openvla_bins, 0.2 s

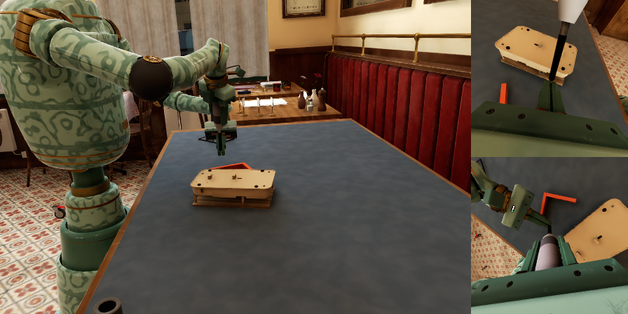R -51 -119 1147, 4 78 63, 72 41 -55, 33. L -48 -20 1239, 3 78 -63, -100 6 2, 2. Base. Camera 465, -6 -95 -31

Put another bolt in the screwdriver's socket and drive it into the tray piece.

127 128 128 126 82 89 54 128 128 128 128 128 128 0 128 128 128
